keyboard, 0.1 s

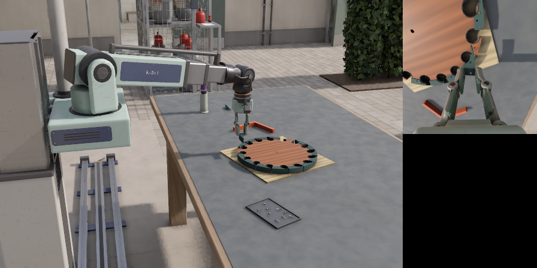R 156 634 1645, 1 100 0, -99 1 -16, 20. Base. Camera 728, 0 37 93, 100 1 0

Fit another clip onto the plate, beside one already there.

> a1 f11 s5 e3 x3
